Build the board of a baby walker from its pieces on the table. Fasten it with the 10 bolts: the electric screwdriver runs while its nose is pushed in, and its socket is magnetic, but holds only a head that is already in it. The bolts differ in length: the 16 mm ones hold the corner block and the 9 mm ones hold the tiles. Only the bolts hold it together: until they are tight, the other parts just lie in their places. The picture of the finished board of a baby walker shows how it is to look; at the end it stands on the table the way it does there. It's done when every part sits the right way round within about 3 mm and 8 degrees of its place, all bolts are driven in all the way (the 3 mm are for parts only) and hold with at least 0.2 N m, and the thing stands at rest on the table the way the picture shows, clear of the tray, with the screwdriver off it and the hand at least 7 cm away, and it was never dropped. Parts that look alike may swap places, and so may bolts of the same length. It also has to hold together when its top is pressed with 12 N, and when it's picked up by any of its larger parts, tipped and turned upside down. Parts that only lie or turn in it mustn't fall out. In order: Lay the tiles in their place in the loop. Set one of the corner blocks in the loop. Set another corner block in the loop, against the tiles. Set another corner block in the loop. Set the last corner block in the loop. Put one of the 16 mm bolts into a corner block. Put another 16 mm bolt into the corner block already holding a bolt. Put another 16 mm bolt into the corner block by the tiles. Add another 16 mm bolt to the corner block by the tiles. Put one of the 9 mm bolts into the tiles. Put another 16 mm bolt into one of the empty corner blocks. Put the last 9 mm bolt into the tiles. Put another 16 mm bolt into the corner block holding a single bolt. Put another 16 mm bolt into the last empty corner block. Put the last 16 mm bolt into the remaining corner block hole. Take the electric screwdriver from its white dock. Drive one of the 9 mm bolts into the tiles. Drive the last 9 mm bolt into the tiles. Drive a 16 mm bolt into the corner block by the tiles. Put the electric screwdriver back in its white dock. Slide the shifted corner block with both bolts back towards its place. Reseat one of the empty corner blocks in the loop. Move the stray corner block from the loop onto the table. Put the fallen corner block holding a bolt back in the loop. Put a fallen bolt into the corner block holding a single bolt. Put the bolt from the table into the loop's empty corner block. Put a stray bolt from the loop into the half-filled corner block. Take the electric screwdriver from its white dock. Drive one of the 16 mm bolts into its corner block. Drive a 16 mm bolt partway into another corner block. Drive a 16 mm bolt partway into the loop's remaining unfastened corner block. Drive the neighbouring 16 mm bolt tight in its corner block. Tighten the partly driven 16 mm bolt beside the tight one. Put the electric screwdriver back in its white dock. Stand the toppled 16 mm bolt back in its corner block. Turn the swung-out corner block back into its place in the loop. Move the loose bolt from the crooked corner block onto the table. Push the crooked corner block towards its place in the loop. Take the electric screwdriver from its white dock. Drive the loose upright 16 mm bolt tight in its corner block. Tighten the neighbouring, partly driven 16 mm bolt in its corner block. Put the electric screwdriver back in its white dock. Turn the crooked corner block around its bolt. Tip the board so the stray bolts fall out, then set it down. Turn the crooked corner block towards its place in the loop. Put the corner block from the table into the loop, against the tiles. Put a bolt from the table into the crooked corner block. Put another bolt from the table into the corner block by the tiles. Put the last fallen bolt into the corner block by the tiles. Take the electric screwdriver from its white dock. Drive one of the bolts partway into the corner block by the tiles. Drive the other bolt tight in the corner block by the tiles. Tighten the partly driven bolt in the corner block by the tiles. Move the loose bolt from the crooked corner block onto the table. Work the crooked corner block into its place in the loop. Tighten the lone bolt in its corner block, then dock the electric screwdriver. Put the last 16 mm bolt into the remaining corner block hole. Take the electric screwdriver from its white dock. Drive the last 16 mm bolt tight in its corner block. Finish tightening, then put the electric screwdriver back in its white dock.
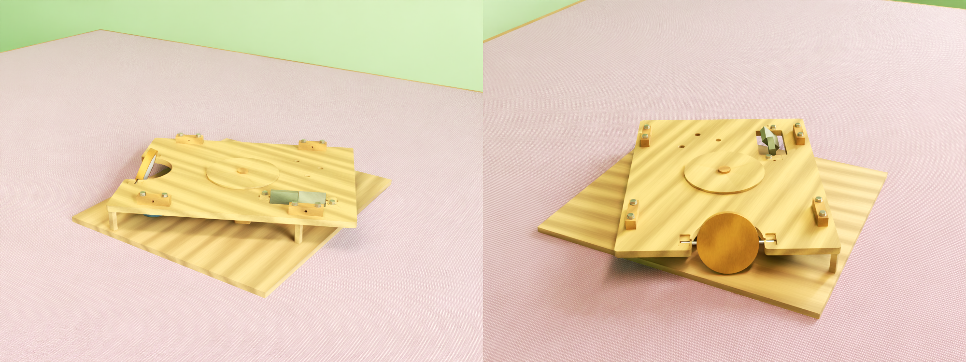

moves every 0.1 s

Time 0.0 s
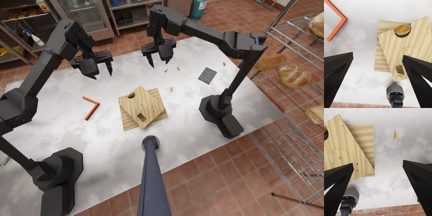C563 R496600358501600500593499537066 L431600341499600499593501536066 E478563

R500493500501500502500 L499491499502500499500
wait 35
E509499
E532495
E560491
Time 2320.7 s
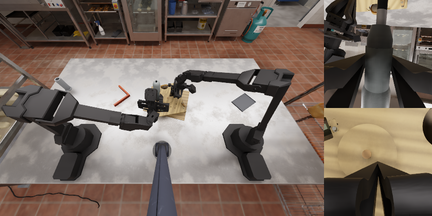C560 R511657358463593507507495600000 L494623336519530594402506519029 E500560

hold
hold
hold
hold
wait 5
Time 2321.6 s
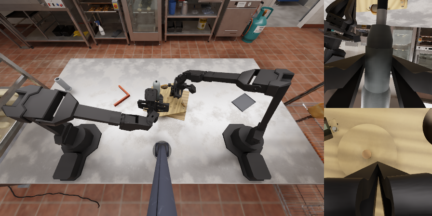C560 R511657358463593507507495600000 L494623336519530594402506519029 E500560

hold
hold
hold
hold
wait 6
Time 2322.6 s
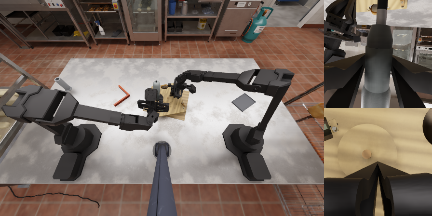C560 R511657358463593507507495600000 L494623336519530593402506519029 E500560

hold
hold
hold
hold
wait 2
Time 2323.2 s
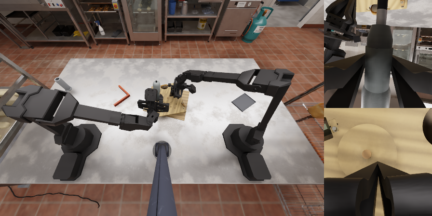C560 R511657358463593507507495600000 L494623336519530593402505519029 E500560

hold
hold
hold
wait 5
L502492499502500499500
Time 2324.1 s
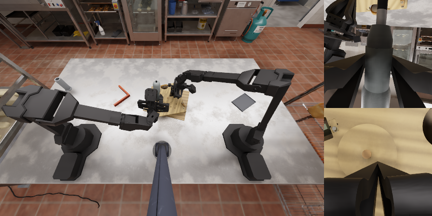C560 R511657358463593507507495600000 L494623336520530593402505519029 E500560

L501493498503500499500
L501494495504500499500
L501494493506500499500
L501494491508500499500
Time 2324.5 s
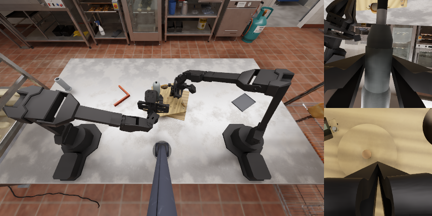C560 R511657358463593507507495600000 L494623335519527595402505518029 E500560

L501494490508501499500
L501495491507501499500
L500496494505501499500
L500497495
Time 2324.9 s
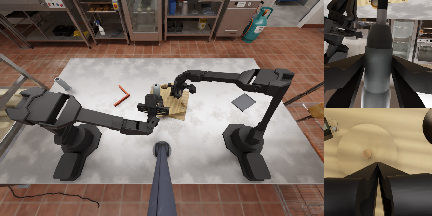C560 R511657358463593507507495600000 L494623333519520596402504519029 E500560

L500500497502500500500
L500503497500500500500
L500506498499500501500
L499508498
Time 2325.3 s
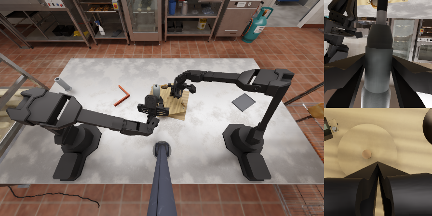C560 R511657358463593507507495600000 L494623333519520596402504519029 E500560

L498510498498500501500
hold
L498509499
hold
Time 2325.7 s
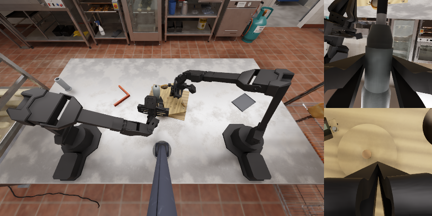C560 R511657358463593507507495600000 L493624333519520596402504519029 E500560

L498508500
hold
L499508500
hold
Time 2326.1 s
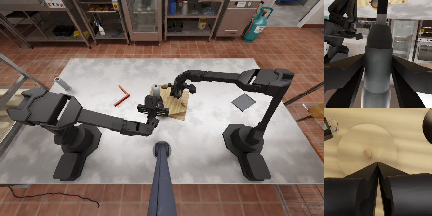C560 R511657358463593507507495600000 L493624333520520596402504519029 E500560

hold
hold
hold
L498507500498499501500
